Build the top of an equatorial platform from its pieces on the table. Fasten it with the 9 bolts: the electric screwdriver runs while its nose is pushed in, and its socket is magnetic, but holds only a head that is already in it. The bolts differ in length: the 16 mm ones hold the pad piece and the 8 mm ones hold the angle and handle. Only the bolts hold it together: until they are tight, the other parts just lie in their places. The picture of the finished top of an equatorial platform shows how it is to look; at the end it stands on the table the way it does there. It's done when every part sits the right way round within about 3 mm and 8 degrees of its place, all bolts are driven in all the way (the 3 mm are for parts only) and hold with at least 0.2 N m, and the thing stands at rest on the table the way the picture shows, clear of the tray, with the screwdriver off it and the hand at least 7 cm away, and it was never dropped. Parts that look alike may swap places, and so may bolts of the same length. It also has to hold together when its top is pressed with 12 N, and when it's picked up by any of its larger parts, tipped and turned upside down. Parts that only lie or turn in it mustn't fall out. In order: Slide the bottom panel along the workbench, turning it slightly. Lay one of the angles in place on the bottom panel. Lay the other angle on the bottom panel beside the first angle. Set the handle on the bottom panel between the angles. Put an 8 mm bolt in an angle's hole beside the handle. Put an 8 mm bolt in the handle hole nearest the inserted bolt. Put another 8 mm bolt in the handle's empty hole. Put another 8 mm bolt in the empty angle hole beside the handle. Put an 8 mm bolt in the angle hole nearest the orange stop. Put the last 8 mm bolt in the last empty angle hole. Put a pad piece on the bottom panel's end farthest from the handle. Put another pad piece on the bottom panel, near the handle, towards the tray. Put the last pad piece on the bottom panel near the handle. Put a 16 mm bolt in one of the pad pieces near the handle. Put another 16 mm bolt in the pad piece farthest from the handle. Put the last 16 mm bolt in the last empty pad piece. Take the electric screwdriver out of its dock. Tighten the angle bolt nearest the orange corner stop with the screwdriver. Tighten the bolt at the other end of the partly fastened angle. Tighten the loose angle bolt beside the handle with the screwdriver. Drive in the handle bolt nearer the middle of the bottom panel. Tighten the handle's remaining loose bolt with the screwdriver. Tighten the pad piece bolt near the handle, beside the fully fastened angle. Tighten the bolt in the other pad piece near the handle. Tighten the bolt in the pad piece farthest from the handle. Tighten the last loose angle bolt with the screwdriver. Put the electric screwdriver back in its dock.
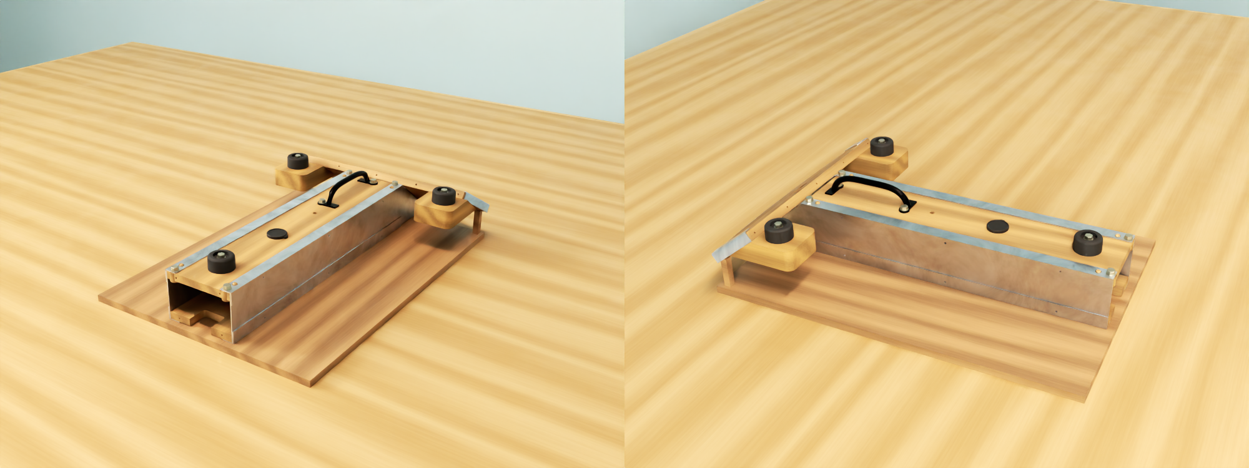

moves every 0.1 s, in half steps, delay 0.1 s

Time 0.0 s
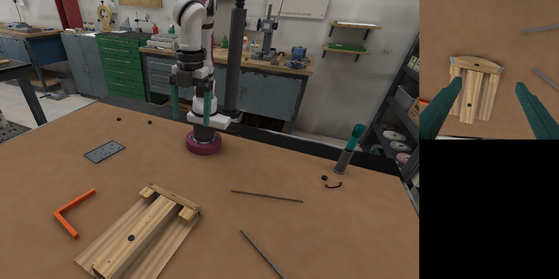C533 R491573380501600502592500462080

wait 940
R500498500
R500488500
R498476499
R493460495
R482458481
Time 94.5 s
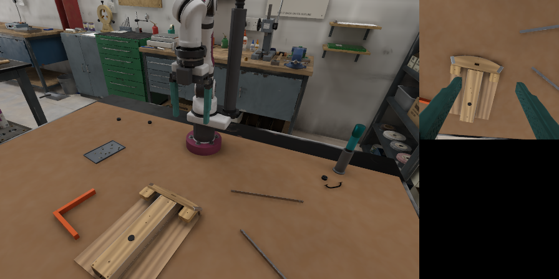C533 R491570380501600502592500462080

R458474456500502500500
R436500434500504500500
R430526425
R433548426499504502500
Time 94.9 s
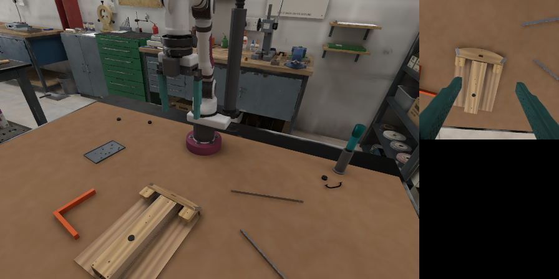C533 R483565372502600502592499461080

R440566431499504502500
R446578438497506501500
R451586447
R455590453497504503500
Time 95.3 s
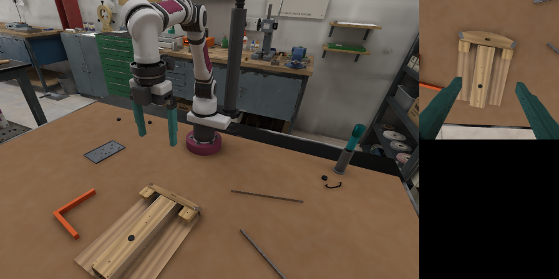C533 R472575359502600503591500459080

R459596457497504503500
R464602461497504501500
R475604466497504501500
R484606471497506501500
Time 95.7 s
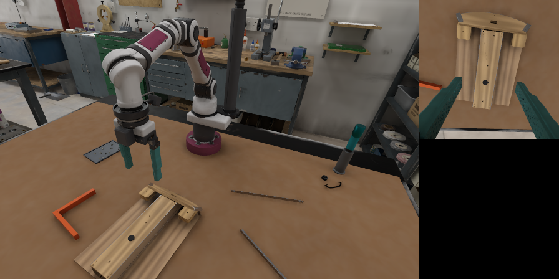C533 R463596349502600503590500456080

R490608483
R492610492497504501500
R499604497497504501500
R503594499
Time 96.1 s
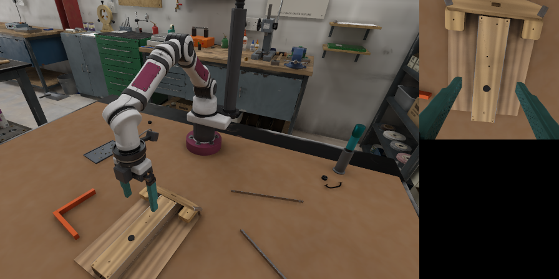C533 R460619345501600502588500453080

R501572498
R498552499
R500534500
R502520501
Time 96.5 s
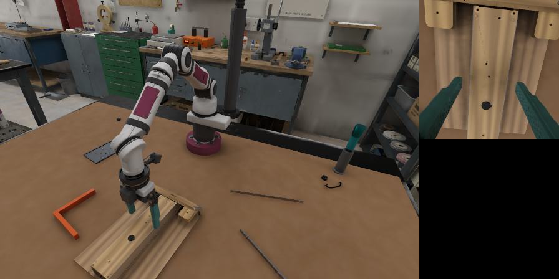C533 R460634345501600502588500452080

hold
R500502500
hold
hold
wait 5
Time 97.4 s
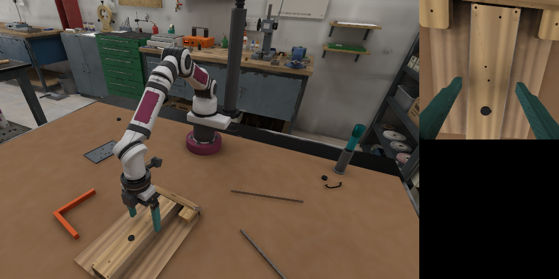C533 R460637345501600501588500452080

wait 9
R500502500
R499508497
R499516497
R498526499
R497530501
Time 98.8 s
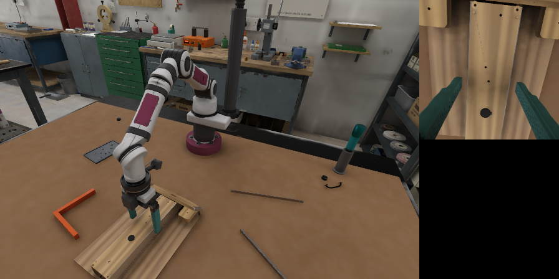C533 R460639345501600502588500452080

R499528502
R499522502
hold
R500504500
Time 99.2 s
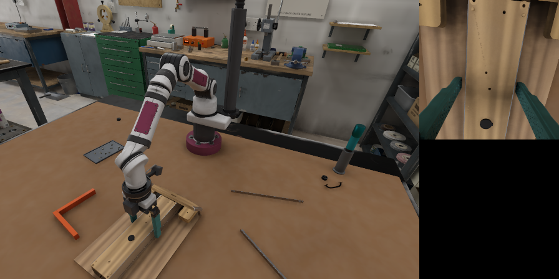C533 R460644345501600502588500452080

hold
R500500500500500500460
R500500500500500500460
R500500500500500500460
R500500500500500500460
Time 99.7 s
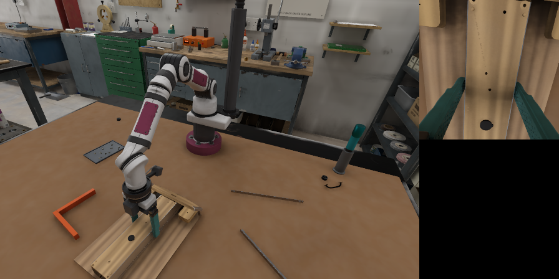C533 R460645345501600502588500452064

R500500500500500500490
R500500500500500500490
R500500500500500500490
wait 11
R500496500
R500490500500502500500
R503490508500506500500
R507492520500510500500
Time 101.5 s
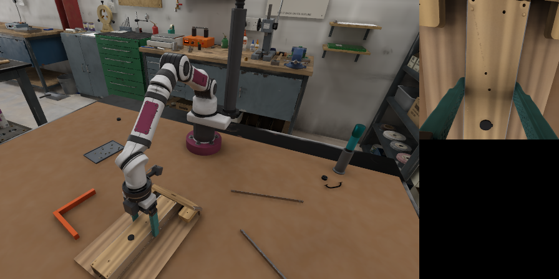C533 R460644345501600501587500451064

R512492533500516500500
R515494543501520498500
R520496552501524498500
R522498557503526499500
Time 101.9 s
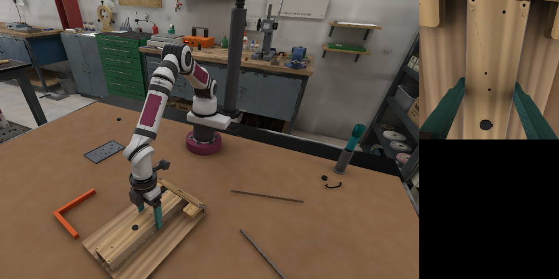C533 R462643351501600500581499442064

R523498559503526499500
R522500557503526499500
R521498554503524499500
R520496552503522497500
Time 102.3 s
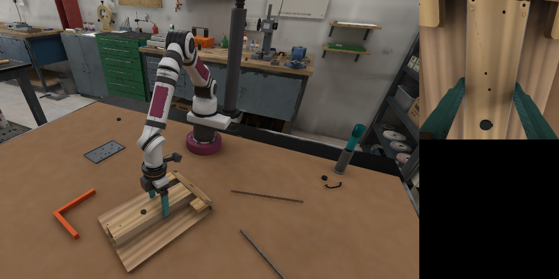C533 R466644364501600500567499426064

R516496544503520497500
R511498535503514499500
R505502519500508500500
R501506507
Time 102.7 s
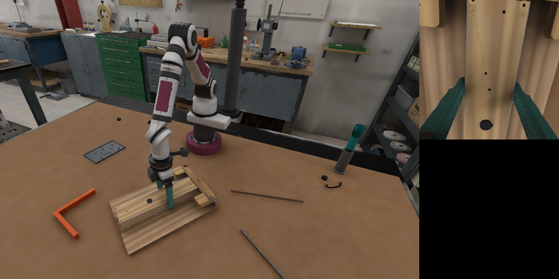C533 R469644372501600500557500418064

R499504502
hold
hold
hold
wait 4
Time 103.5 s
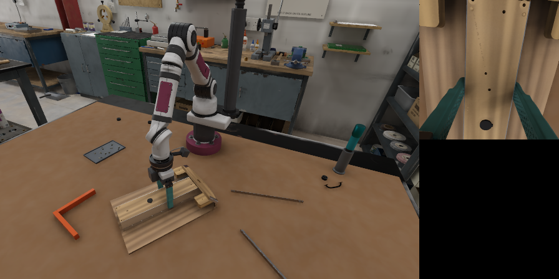C533 R469645373501600500556500417064

hold
hold
hold
hold
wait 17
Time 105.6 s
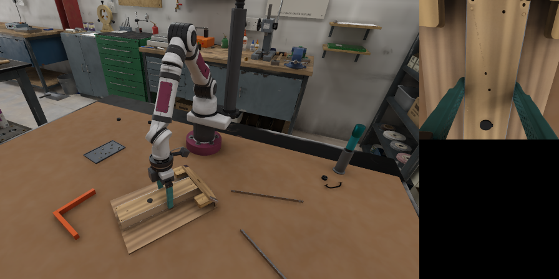C533 R469645373501600500556500417064

hold
hold
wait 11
R500502500500500500516
hold
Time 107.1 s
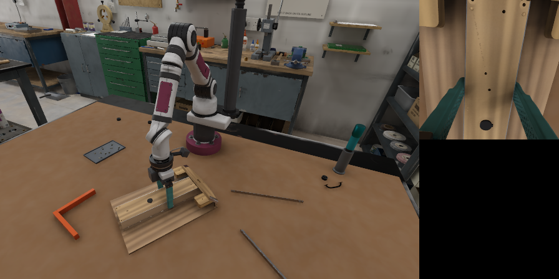C533 R469645373501600500556500417064

hold
hold
hold
hold
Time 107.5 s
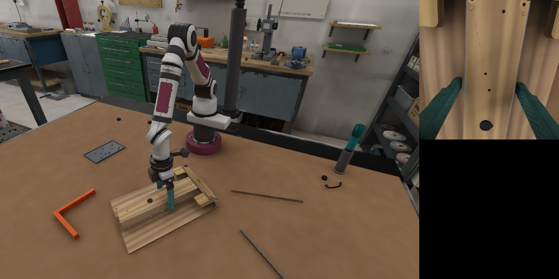C533 R469645373501600500556500417080

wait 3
R500492500
R499482502
R499464502
R502446501500502500460
R522444499501508503460
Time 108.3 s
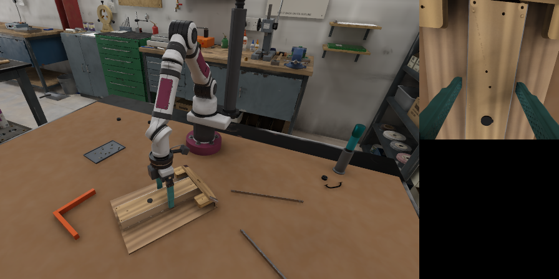C533 R469642373501600500556500417080

R552454496500514504460
R578472494500520506460
R596488495500526506460
R605500492497528507472
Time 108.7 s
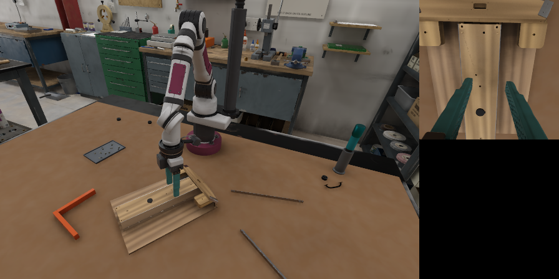C533 R478631372498600500549501413041

R610504492497528507500
R612504497497528507500
R613502504500528506500
R611502514500530506500
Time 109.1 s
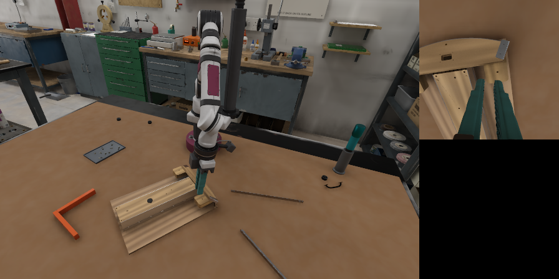C533 R496631371491600499533502405013

R608502521498530506500
R606502531497528507500
R607504540497528507500
R603508545500530506500
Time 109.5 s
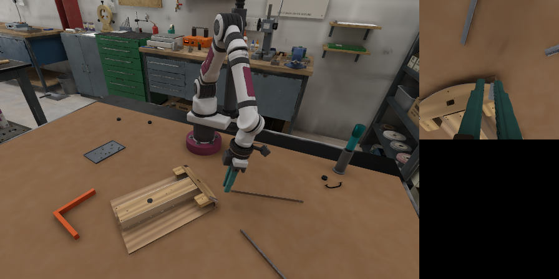C533 R520631375483599500510502401013

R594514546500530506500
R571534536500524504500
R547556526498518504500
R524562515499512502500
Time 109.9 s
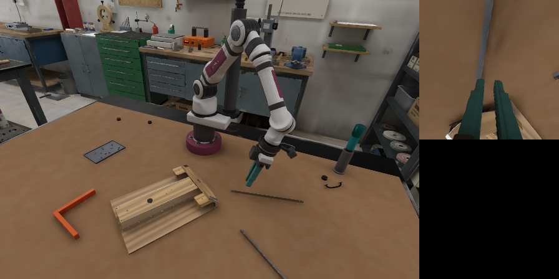C533 R538634384477597503490500400013

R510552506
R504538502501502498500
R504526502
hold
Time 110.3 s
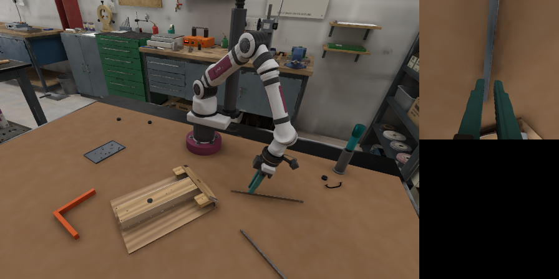C533 R542645386475597504485500401013

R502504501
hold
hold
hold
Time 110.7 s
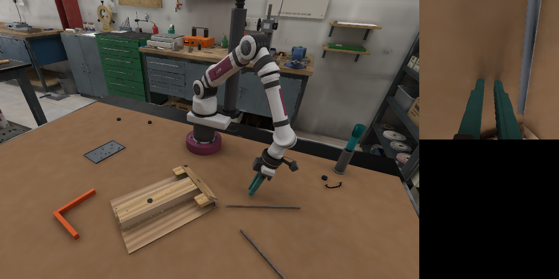C533 R542647386476597504485500401013

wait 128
R501498498
R501490498
R501476498
R502460496500498496500
R516456487499494491500
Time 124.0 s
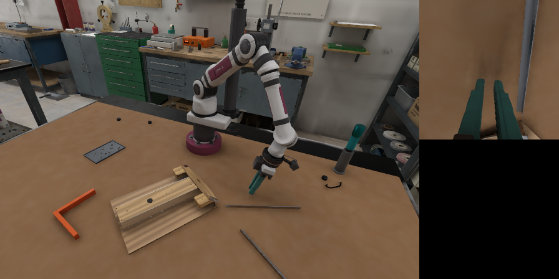C533 R542645386476597504485500401013

R546466474499490487500
R572482458497488481500
R584492449499486478500
R586500445499486476500
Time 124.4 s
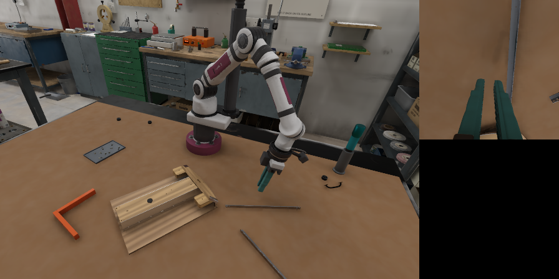C533 R550638381485599502491500400013

R572516452499486478500
R551530465497490481500
R527540483496494488500
R510538496
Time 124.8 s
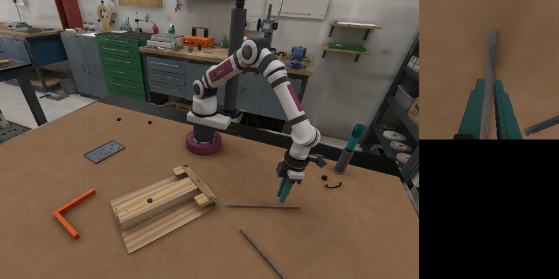C533 R565641372499600501500501400013

R502530501
R500518500499500497500
hold
hold
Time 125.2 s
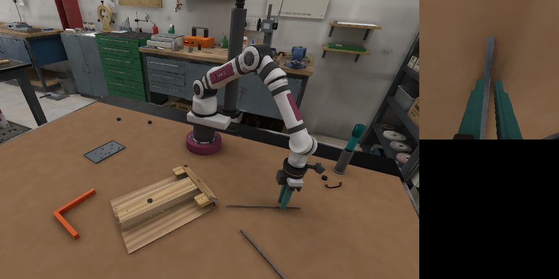C533 R567647371501600500501500400013

hold
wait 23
R500502500
R498504499
R496506498
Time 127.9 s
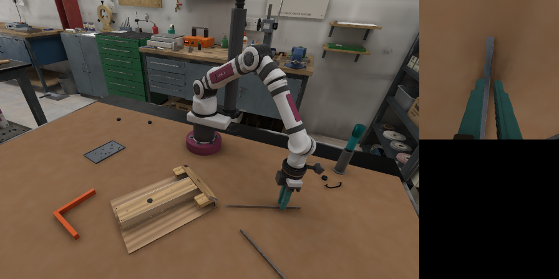C533 R566647371502600500501500400013

R497510501
R499512502
R500512500
R500508500
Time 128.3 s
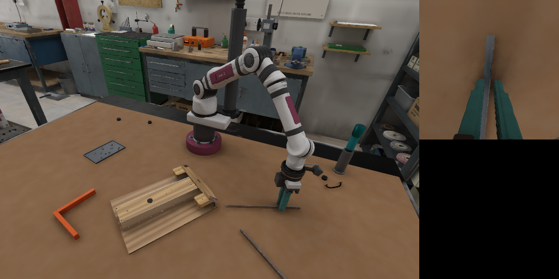C533 R566649371502600500501500400013

hold
hold
R500500500500500500486
hold
hold
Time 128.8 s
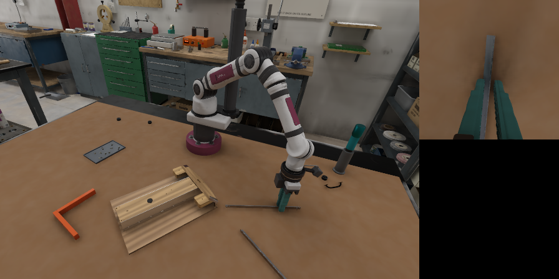C533 R566650371502600500501500400013

hold
hold
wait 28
R500498500
R500490500
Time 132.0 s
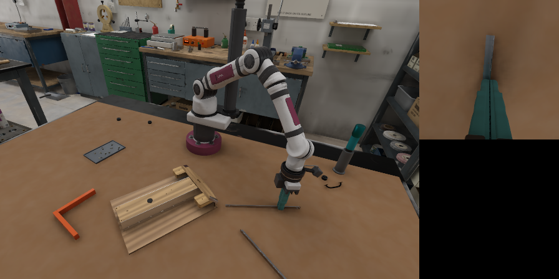C533 R566650371502600500501500400000

R499478497
R501458498499496497500
R501438498494492493500
R488424504486484488500
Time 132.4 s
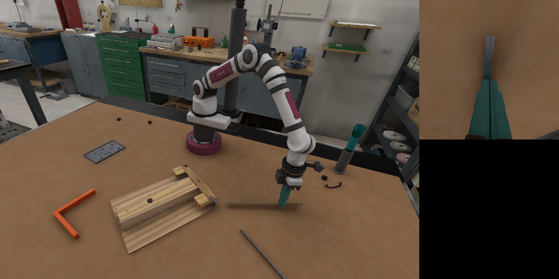C533 R566644371503600499503499400000

R473420508480476481500
R459438511480472476500
R448462511479474478500
R450482511484478482500
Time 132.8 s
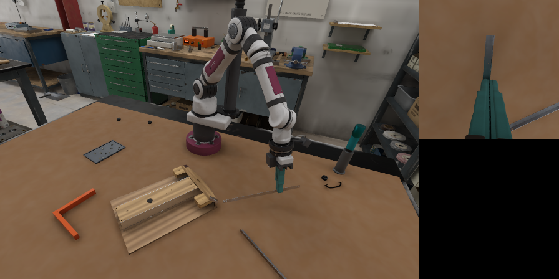C533 R562630372517598488516485402000

R459490509486482488500
R467496506489486491500
R469498507490488492500
R473500508492490492500
